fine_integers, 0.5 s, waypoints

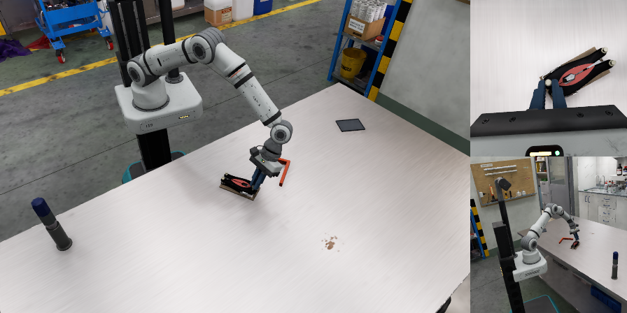R 649 226 57, 11 -44 -89, -97 -25 1, 11. Base. Camera 1333 -184 979, -64 31 -70, 41 91 2
64863,22595,5718,22150,-17137,5265,1071,0,0,0

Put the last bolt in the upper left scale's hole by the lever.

64714,22655,5126,22207,-17139,5107,0,-22,0,2
